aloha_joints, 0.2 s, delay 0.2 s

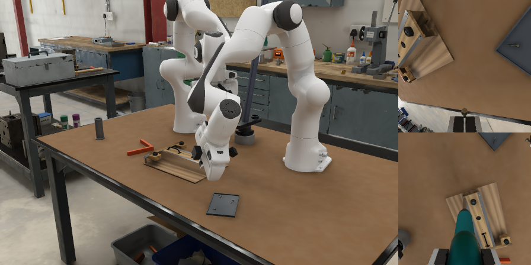R joints 53 8 6 117 -1 54 -17, 364 134 279, 1 2 -100, 97 -25 0, 34. L joints 40 19 -35 130 57 55 -65, 552 247 132, -10 -53 -84, 42 74 -52, 2. Camera 1456 1134 686, -67 -67 -33, -70 71 -1
[0.691, 0.334, -0.615, 2.277, 1.000, 0.951, -1.131, 0.02, 0.924, 0.139, 0.096, 2.040, -0.010, 0.943, -0.288, 0.43]

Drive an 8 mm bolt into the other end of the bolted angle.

[0.654, 0.433, -0.614, 2.181, 1.167, 1.191, -0.623, 0.00, 0.924, 0.152, 0.096, 2.048, -0.013, 0.925, -0.282, 0.00]
